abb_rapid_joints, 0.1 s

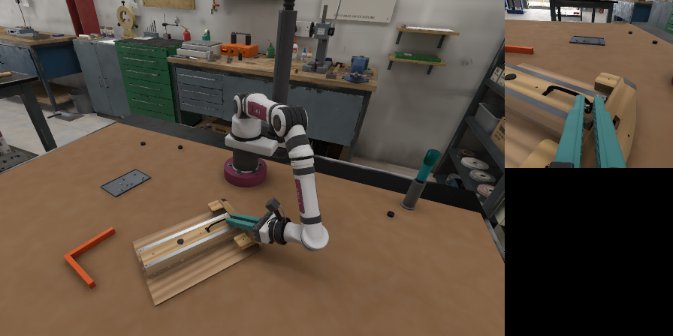R joints -44 72 76 -79 123 -60, 305 94 64, -14 -95 -28, -99 15 -3, 10. Camera 785 337 599, -78 -30 -55, -39 92 4
MoveAbsJ [-43.9,72.0,75.8,-79.4,123.2,-60.1], vmax, fine, tool0;
g_MoveTo 10.1;

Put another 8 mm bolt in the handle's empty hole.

MoveAbsJ [-44.2,70.6,76.3,-80.0,124.5,-61.3], vmax, fine, tool0;
